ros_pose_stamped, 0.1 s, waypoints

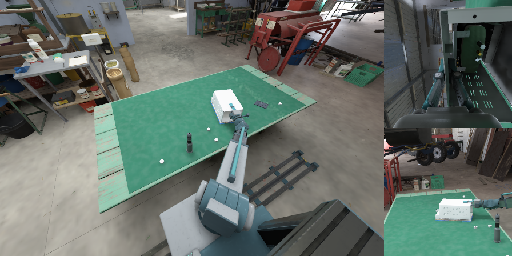R 585 -523 140, 94 -33 4, 4 -2 -100, 0. Base. Head -28 50. Camera 23 133 806, 57 -31 -76, -47 -88 0
pose: {position: {x: 0.5853, y: -0.5232, z: 0.1398}, orientation: {x: -0.401, y: 0.563, z: -0.589, w: 0.419}}
gripper: {position: 0.0002}
base: {forward: 0.0000, left: 0.0000, turn_left: 0.000}
head: {pan: -0.493, tilt: 0.865}

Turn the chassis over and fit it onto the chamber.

pose: {position: {x: 0.5855, y: -0.5231, z: 0.1366}, orientation: {x: -0.400, y: 0.558, z: -0.592, w: 0.422}}
gripper: {position: 0.0000}
base: {forward: 0.0000, left: -0.0006, turn_left: 0.000}
